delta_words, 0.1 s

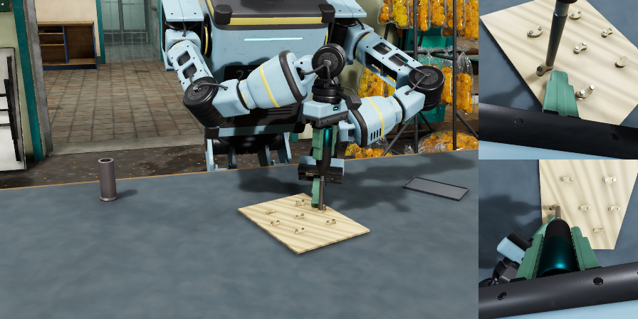R 194 354 1085, -1 100 0, -72 0 -70, 35. L 188 491 1114, -22 57 -79, -96 0 27, 0. Base. Camera 513, 0 32 95, 100 0 0

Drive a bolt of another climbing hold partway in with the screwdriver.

R up 6 near 1 tipaway 0 close 10 L right 1 down 6 away 1 tipaway 1 B500500500
